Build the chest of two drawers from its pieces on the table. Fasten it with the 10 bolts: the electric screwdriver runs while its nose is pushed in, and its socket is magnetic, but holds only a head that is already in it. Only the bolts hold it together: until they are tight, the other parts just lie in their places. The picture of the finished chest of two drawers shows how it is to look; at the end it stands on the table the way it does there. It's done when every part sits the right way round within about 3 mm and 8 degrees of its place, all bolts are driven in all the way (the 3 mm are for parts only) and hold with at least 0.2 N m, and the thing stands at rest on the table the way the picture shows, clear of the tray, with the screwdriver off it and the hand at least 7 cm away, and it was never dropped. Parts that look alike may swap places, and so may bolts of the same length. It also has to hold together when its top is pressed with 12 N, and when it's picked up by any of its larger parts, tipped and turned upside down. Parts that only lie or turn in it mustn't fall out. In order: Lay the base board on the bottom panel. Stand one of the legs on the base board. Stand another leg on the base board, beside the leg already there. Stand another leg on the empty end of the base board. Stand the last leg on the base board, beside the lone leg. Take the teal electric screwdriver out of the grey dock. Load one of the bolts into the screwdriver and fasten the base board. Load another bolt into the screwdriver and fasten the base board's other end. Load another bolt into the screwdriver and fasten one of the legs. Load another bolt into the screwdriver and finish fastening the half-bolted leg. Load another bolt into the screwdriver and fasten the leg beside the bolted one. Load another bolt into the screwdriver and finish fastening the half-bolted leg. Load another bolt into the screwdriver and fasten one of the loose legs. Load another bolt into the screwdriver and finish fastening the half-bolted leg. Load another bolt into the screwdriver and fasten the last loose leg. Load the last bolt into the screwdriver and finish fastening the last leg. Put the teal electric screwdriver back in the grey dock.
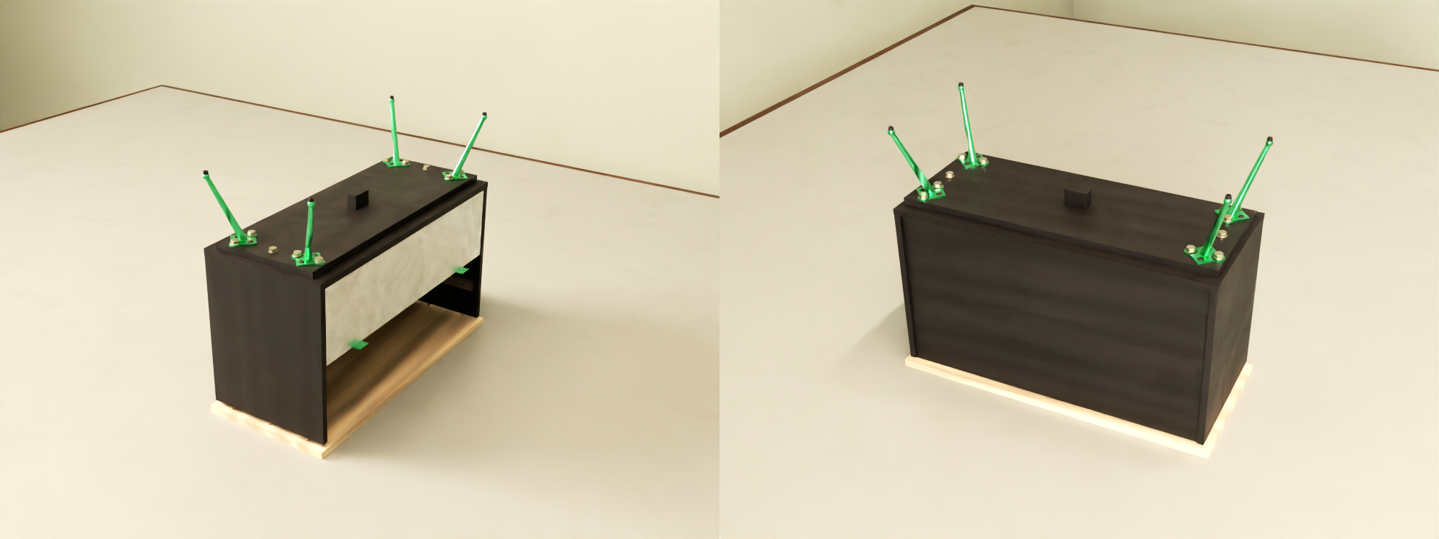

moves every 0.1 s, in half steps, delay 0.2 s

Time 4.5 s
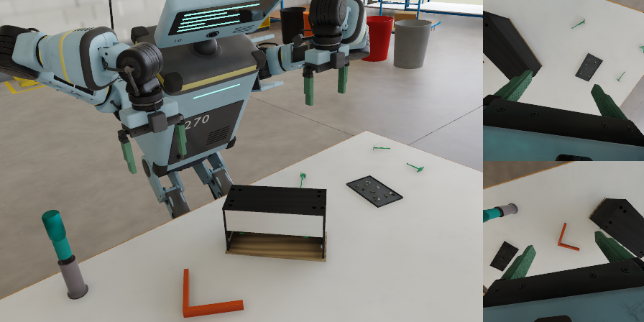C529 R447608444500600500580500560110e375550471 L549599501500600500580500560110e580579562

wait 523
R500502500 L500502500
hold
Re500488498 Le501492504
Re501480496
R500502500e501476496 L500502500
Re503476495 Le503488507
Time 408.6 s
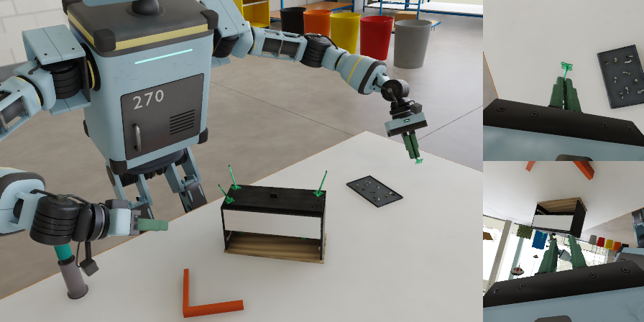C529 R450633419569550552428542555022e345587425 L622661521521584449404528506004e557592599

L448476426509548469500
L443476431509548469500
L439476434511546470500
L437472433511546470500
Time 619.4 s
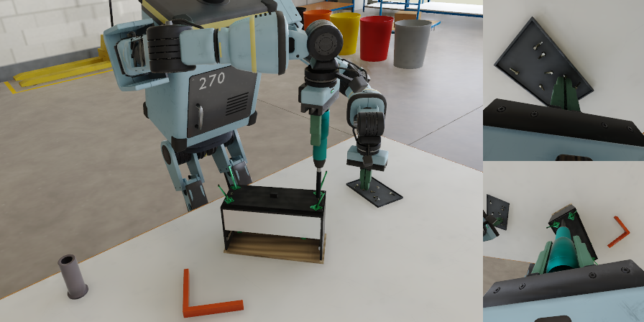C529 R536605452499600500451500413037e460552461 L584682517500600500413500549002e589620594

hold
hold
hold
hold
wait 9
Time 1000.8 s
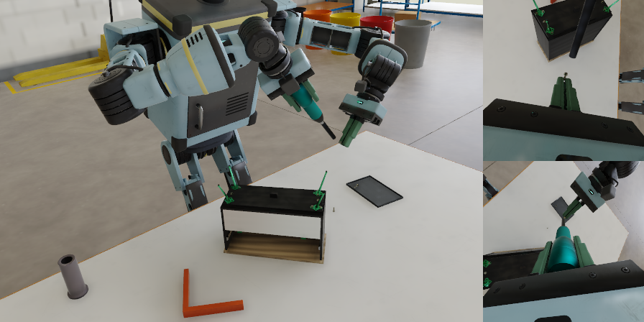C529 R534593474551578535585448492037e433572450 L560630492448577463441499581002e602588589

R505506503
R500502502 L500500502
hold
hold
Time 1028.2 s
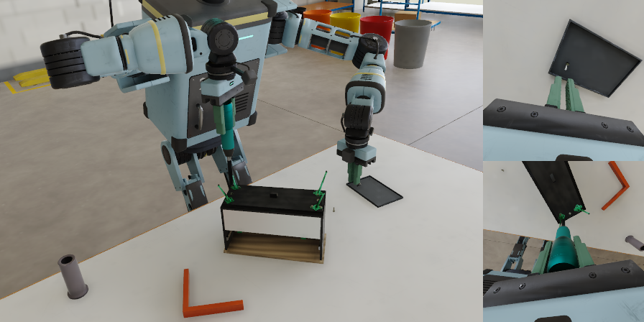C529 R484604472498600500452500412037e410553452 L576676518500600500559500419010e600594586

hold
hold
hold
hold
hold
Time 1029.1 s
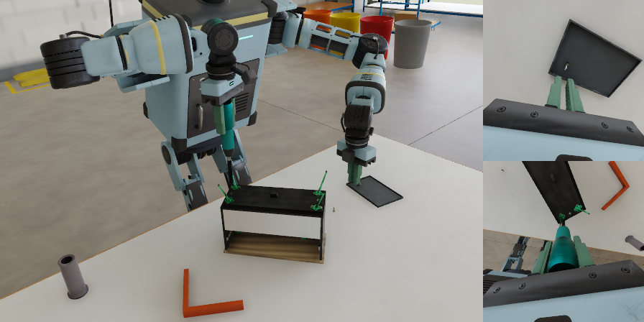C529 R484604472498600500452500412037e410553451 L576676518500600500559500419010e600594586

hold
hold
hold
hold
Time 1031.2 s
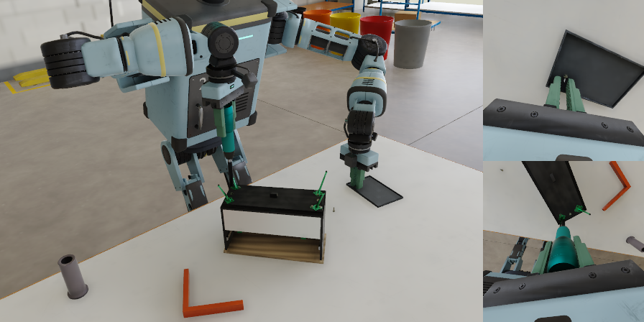C529 R484606473499600500452499412037e410553451 L579682521500600500556500417012e600595587

hold
hold
hold
hold
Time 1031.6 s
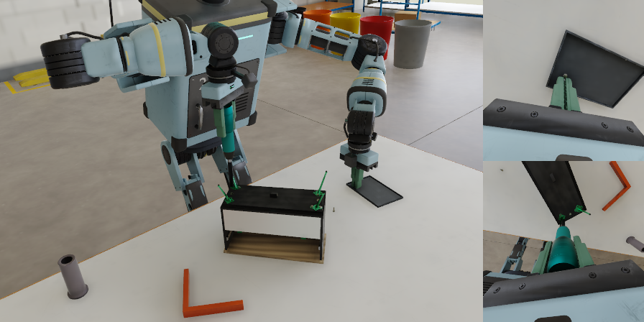C529 R484606473499600500452499412037e410553451 L579682521500600500556500417002e600595587

R498508500
hold
hold
R498508500
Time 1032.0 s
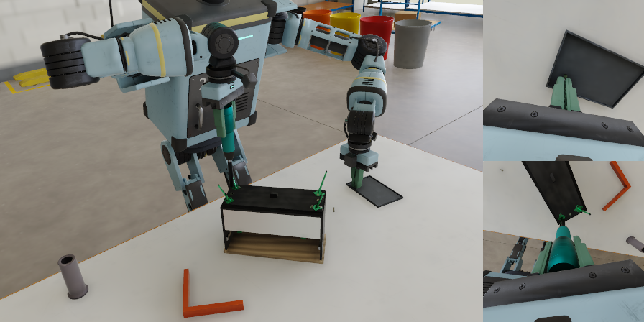C529 R484606473499600500452500412037e410553451 L579682521500600500556500417002e600595587

hold
hold
R498508500
hold
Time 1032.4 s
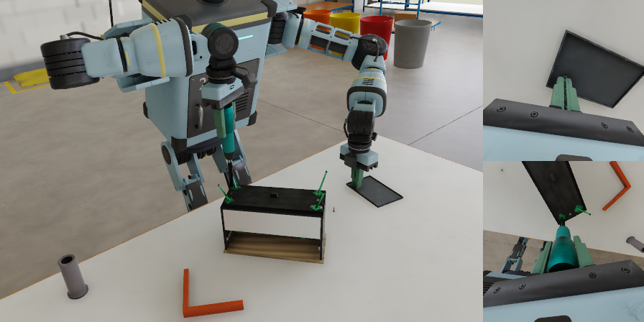C529 R484606472499600500452500412037e410553451 L579682521500600500556500417002e600595587

hold
R498508500
hold
hold
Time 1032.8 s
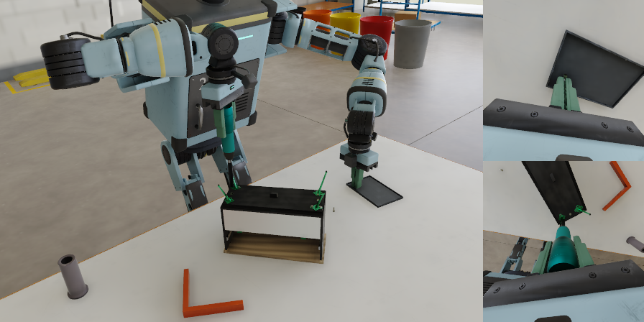C529 R484607472499600500452500412037e410553451 L579682521500600500556500417002e600595587

R498508502
hold
R500508500
R500508500
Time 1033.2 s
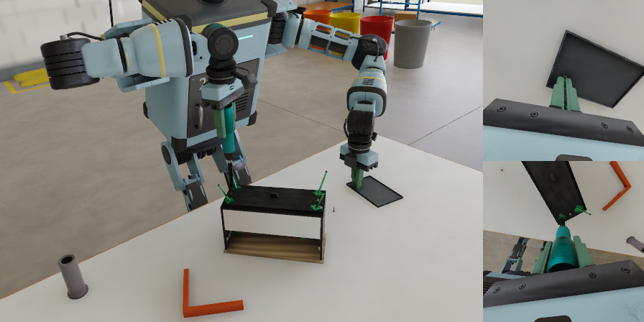C529 R484607473499600500452499412037e410553451 L579682521500600500556500417002e600595587

R500510500
hold
hold
hold
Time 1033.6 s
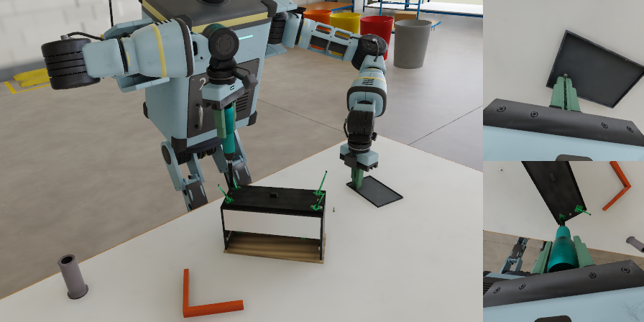C529 R484607473498600500452499412037e411553451 L579682521500600500556500417002e600595587

hold
R498510500
hold
hold
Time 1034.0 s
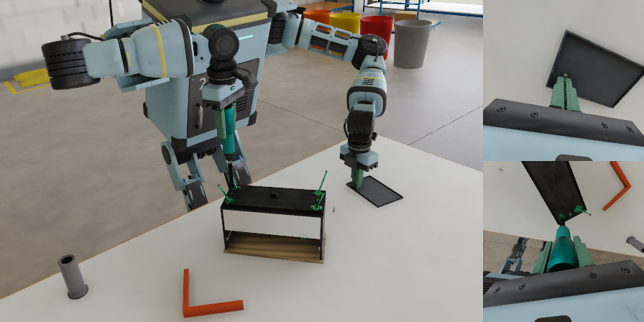C529 R484607473498600500453499412037e411553451 L579682521500600500556500417002e600595587

hold
R498510500
hold
hold
R500512500
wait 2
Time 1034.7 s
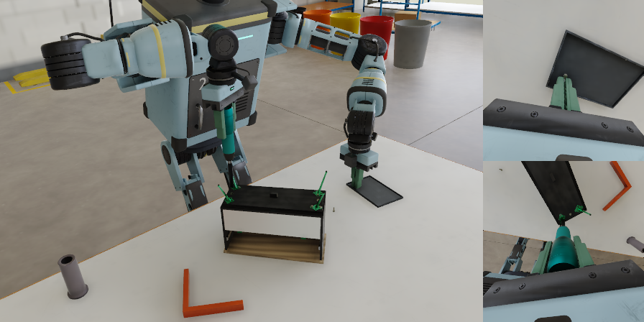C529 R484607473498600500452499412037e411554451 L579682521500600500556500417002e600595587

hold
hold
hold
hold
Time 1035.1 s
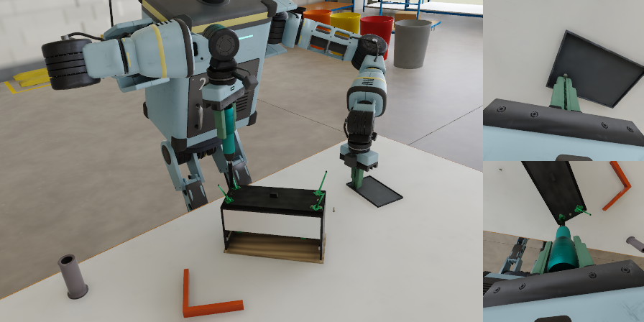C529 R484607473498600500452499412037e411553451 L579682521500600500556500417002e600595587

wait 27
L500500500
L498492498
L495480495500506502500
L487466485497518503500
L477458475497532505500
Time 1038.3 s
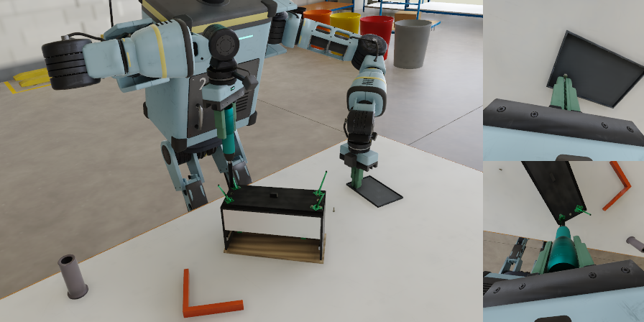C529 R484607473498600500452499412037e411553451 L578681521500600500555500417002e600594588

L465456464494550509500
L456456456489564512500
L453456451485572511500
L451458451483574511500e494484470
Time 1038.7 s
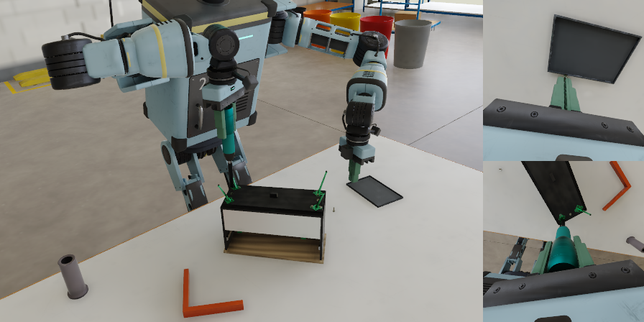C529 R484607473498600500452499412037e411553451 L572672515494600497528499404002e600591584

L449460450482574508500
L449458452478574508500
L450458455476574507500
L450458455474572505500
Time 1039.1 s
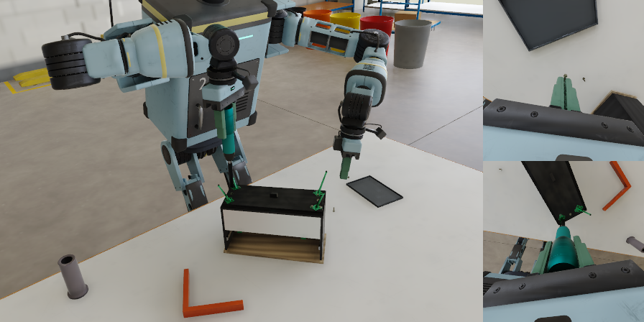C529 R484607473498600500452499412037e411553451 L562662504483598490474486405002e599588578

L450456455473572502500
L448456454471572502500
L447460452469570502500
L447464452467570501500e483496466
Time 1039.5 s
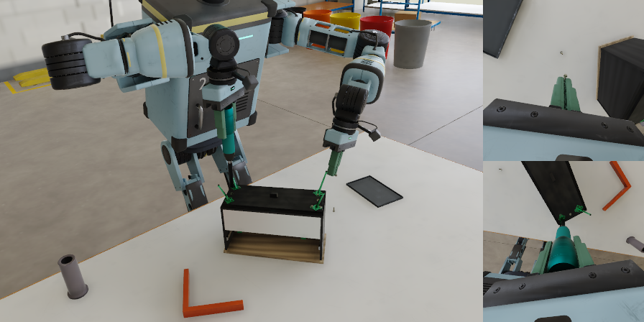C529 R484607473498600500452499412037e411553451 L551653494473595484429469437002e596587572

L449462452465568499500
L449460452464568498500
L449460452462566498500
L447460450460566496500
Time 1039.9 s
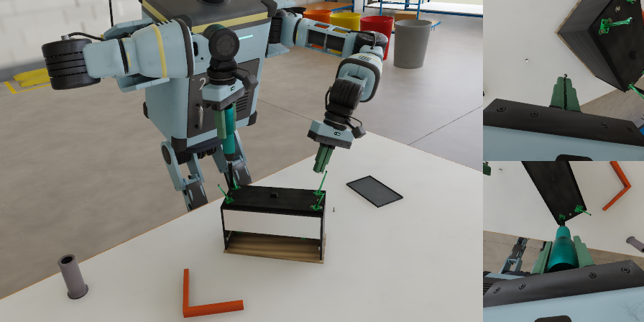C529 R484607473498600500452499412037e411553451 L539644484463590477409460489002e592587565

L448460448456564495500
L450460448454562494500
L449458450455560492500
L449456452455558490500
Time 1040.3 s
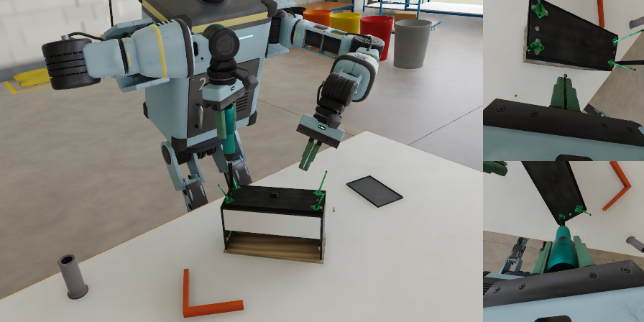C529 R484607473498600500452499412037e411553451 L528635473453583471417468545002e587588557

L452470455459550491500
L457492460466538495500
L462520467478524497500
L465542472488512497500
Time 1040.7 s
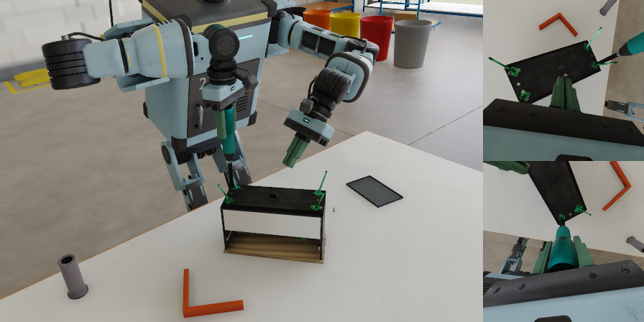C529 R484607473498600500452499412037e411553451 L517628463445577467441493581002e580590550

L470554477
L477552483
L488540491
L495526497
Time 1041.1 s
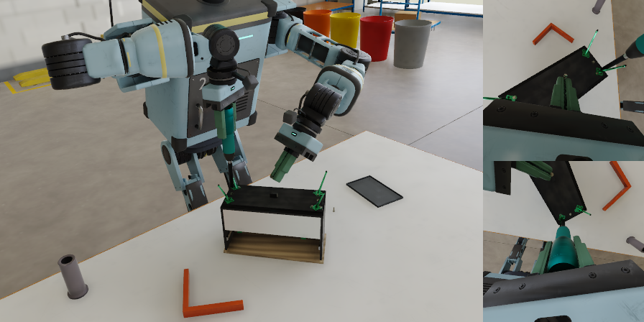C529 R484607473498600500452499412037e411553451 L510636458443575466448500586002e573596546

L498514500
L498508498
hold
R498512500
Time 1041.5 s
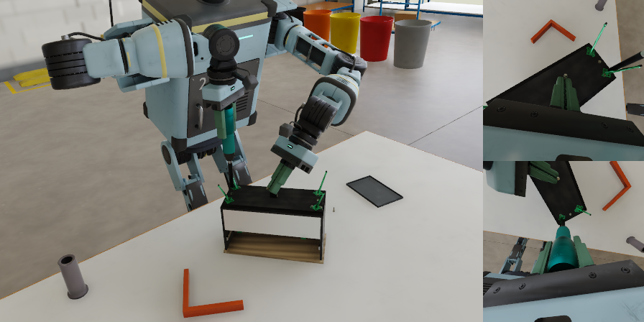C529 R484607473498600500452499412037e411553451 L508641457443574465448500586002e572597546

hold
hold
hold
hold
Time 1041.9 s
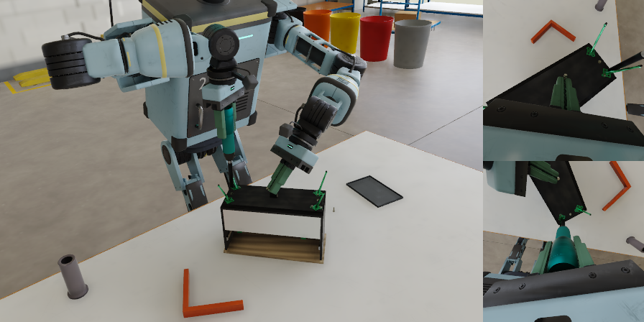C529 R484607473498600500452499412037e411553451 L508641457443574465448500586002e572597546

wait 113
R498506500
R498490500
R496468499
R494446499
R500428498 L502504500
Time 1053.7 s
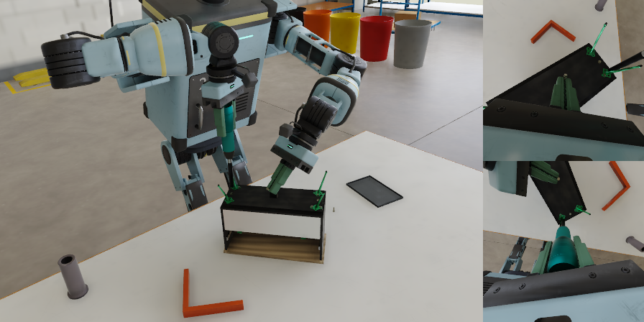C529 R484604473498600500452499412037e410552452 L508641457443574465448500586002e572597546

R510426500500500498500e504464509 L502492500
R520436500503500495500 L507476504e510482502
R533454499508500490500e511482504 L513460507
R543478499513500488500 L521464517
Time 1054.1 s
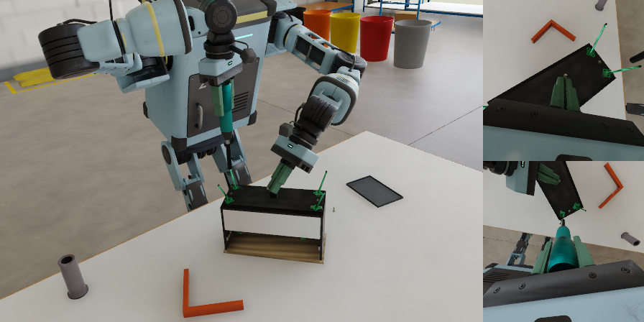C529 R485589473500600501452501412037e411546453 L509637457443575465448501586002e573594546

R553480499512500482500 L531442517
R555500502514500481500 L540464531
R557498500512500480500 L550472535500498500500
R556496498512500480500 L560486544
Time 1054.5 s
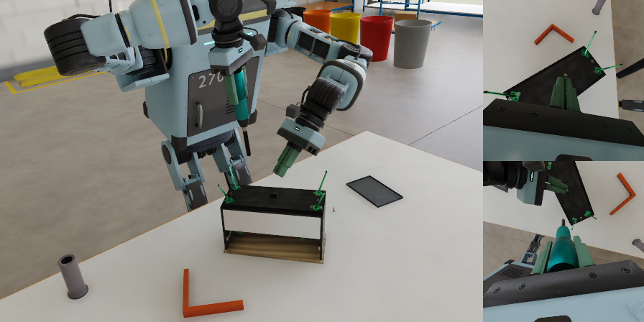C529 R496586473511599511453515413037e415547453 L515628461443575465448500585002e579590550

R556500498514500481500 L571500552502496498500
R556504496514500481500 L578506558502496498500
R556506498514500481500 L580508558502496498500
R555508500514500481500 L580508558502496498500
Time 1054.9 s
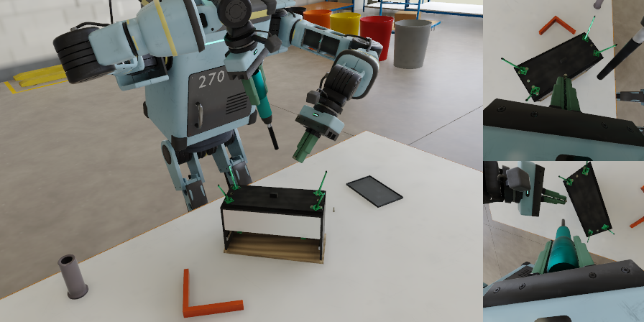C529 R508586472525594521456531416037e420551451 L530627472445576464446501584002e590589563

R555508502514500483500 L578510558502496498500
R555506502514500483500e522520494 L578510558502496500500
R557506502514500481500 L577510553502496500500e531500566
R556510504512500482500 L566512543502496498500
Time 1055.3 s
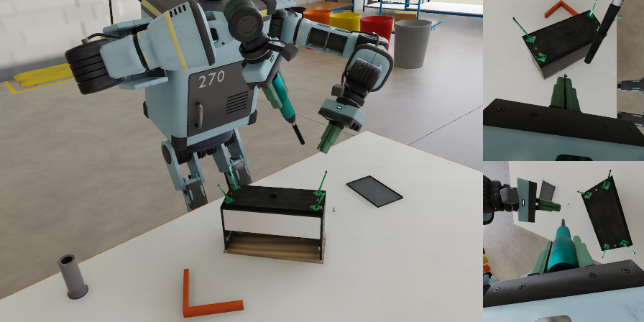C529 R521588472538587531462545420037e424556450 L548628485447576463443500582002e598590579

R554506505510500482500 L549500527
R547522508509500488500 L530510521
R537524508506500491500 L515504507500498500500
R527522510
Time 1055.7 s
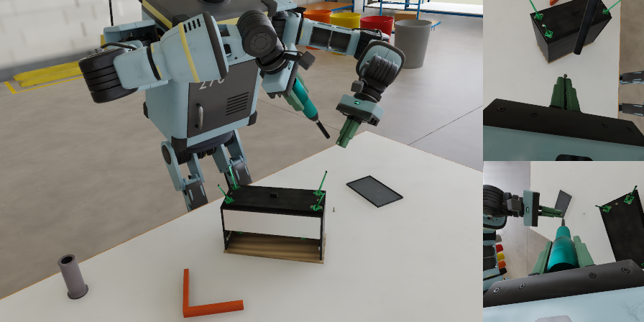C529 R532591473548579538468556424037e430561450 L559630492448577463441500581002e602590588

R515518507502500498500
R509510506
R503504503
L500498502
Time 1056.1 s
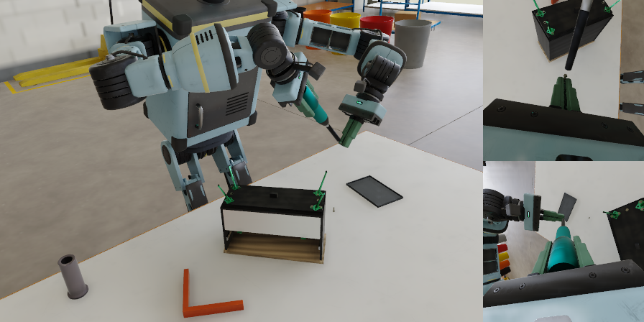C529 R537595475549578539469558425037e433564450 L559630492449577462441500580002e602589589

hold
hold
hold
hold
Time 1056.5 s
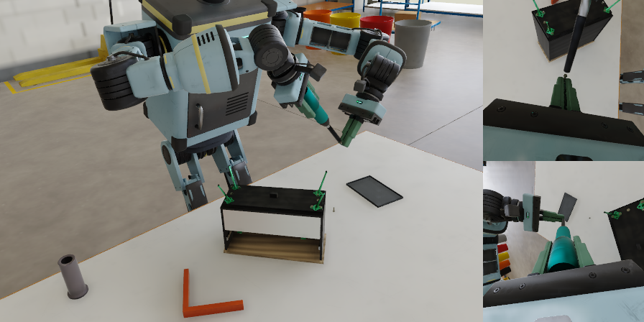C529 R537595475549578539469558425037e434564450 L559630492449577462441500580002e602589589

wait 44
R500500500
R502504502
R503508503
R503506503
R503504503499496496500
R502502502493488492500
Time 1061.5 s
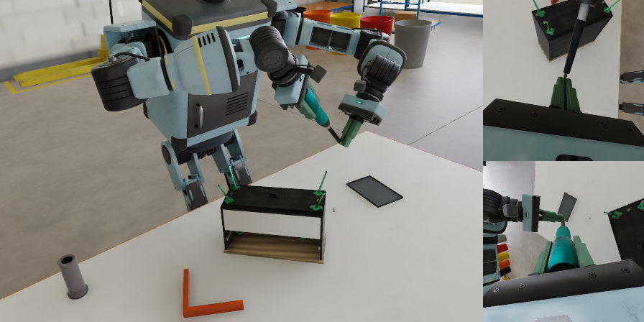C529 R537597475549578539469558425037e434565450 L559630492449577462441500580002e602589589

R500502500486480489500
R500502500484476486500
R500502498483474486500
R503500497481472486500
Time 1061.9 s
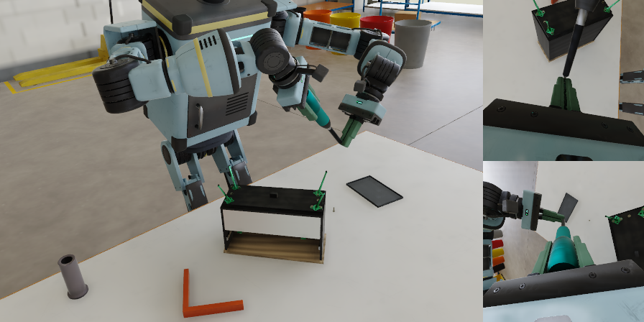C529 R538597476549577540481554418037e434566450 L559630492449577462440500580002e602589589

R502500498481472486500 L498498500
R502500502481472484500
R499498504481470484500
R497500503479468483500
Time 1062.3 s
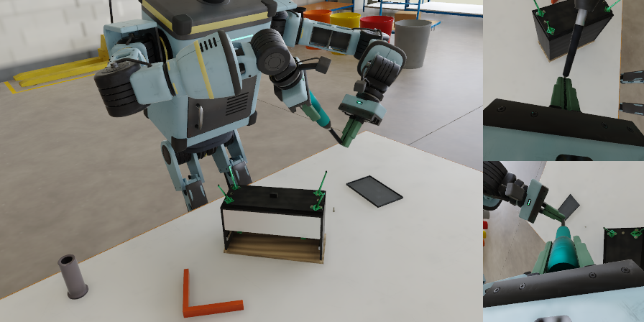C529 R538597475549577540505543410037e435568450 L560630492449577462440500580002e602589589

R498500502478464481500
R500500500474458478500
R500498498472454476500e502504500
R500498498472454476500
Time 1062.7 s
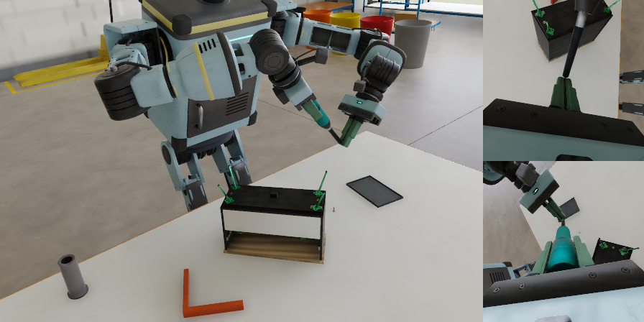C529 R538597476550578539533525409037e435570450 L559630492449577462441500580002e602589589

R500498498472454476500
R502498498470452477500
R502498498470452477500
R500498498471454475500
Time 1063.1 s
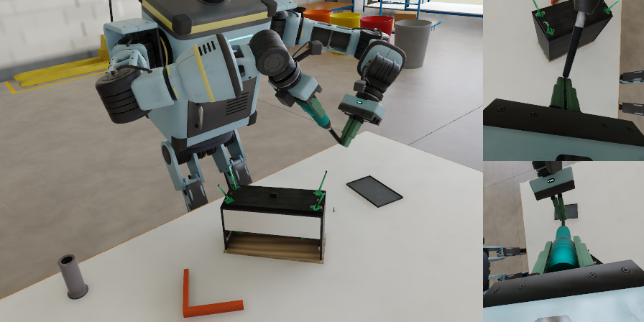C529 R538598475550577540565497424037e436572450 L559630492449577462441500580002e602589589

R498500498471454475500
R500498498471452475500
R500498498469450475500
R502498498469450475500
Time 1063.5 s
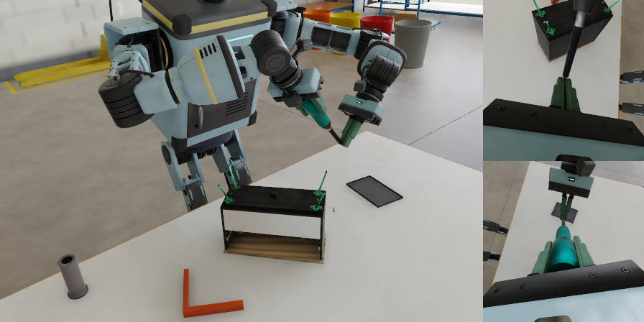C529 R538598475549577540584469455037e436574450 L559630492449577462440500580002e602589589

R502496498474460480500
R500498500486480489500
hold
hold
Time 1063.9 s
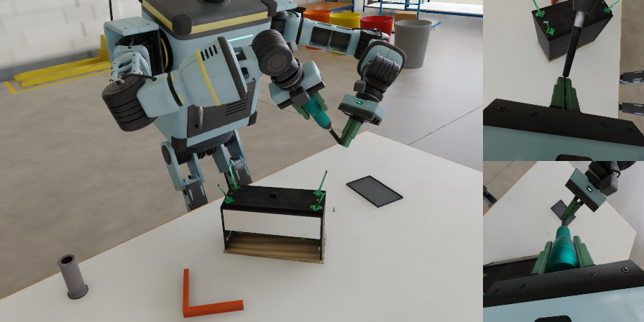C529 R539597475549578540586450491037e437576450 L559630492449577462440500580001e602589589

hold
hold
hold
hold
hold
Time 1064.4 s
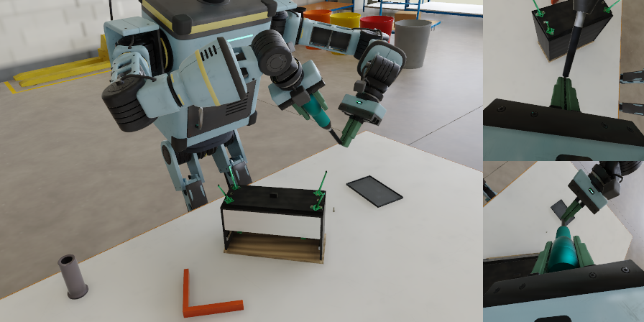C529 R539598475549577540586450492037e437576450 L559630492449577462441500580001e602589589

hold
hold
hold
hold
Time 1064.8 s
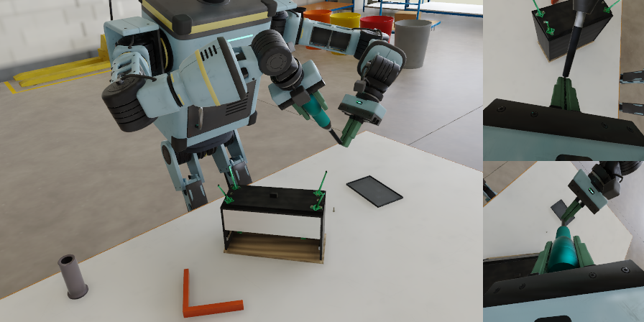C529 R539598475549578540586450492037e437576450 L559630492449577462441500580001e602589589

hold
hold
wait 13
L500502500500500500514
L500502500500500500510
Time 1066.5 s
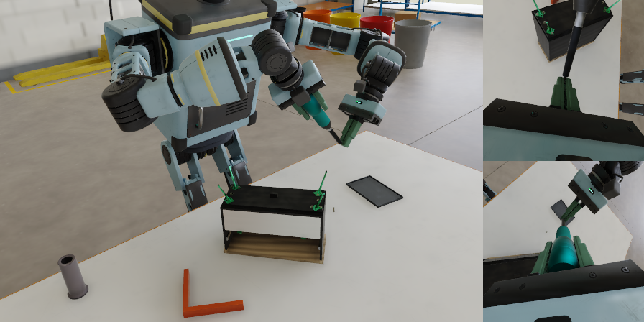C529 R539598475549578540586450492037e437576450 L559630492449577462440500580002e602589589

hold
hold
R498494498 L500496502500502500500
R493488494 L503494505500502498500
R482482490500500500500 L507498506500506492500
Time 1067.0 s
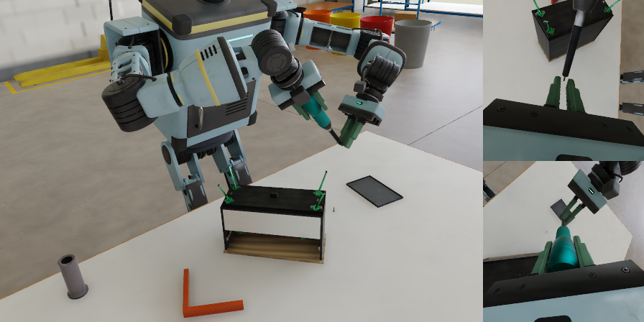C529 R538598474549578539586450492037e437575450 L559630492449577462441500580012e602589589

R468476487497500503500 L505512507497514485500
R457472483492500509500 L497532503497524475488
R446470482487500514500 L490556500499532467500
R436476482484500517500e468458495 L486572499500538461500
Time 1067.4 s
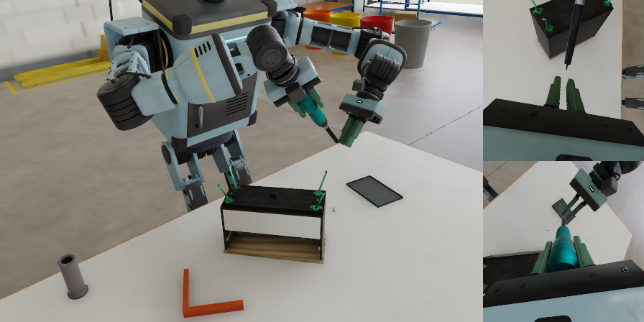C529 R534594472547579538587451493037e433572450 L560632493452581465447505585012e601589587

R432484483484500519500 L484578501501544459500
R430486483484500519500 L484578499502546462500
R428482483484500519500 L485574495506546462500e474502441
R428484483483500521500 L482576496508548465500
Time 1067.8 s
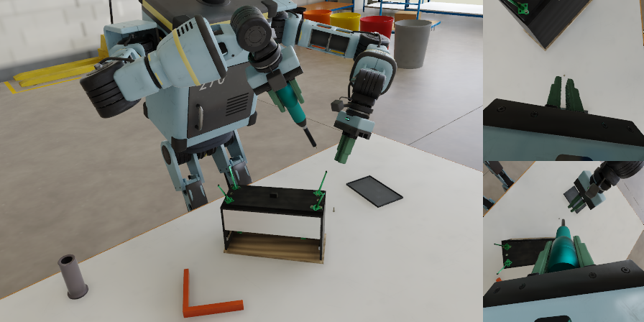C529 R520590468536589528593463498036e426565449 L557647493468592477479516596000e598591577

R430488483483500521500 L482574498509548465500
R432492483483500521500 L484574501513546470500
R436492484483500521500 L486568497512542474500
R436494484484500519500 L488558497510532480500
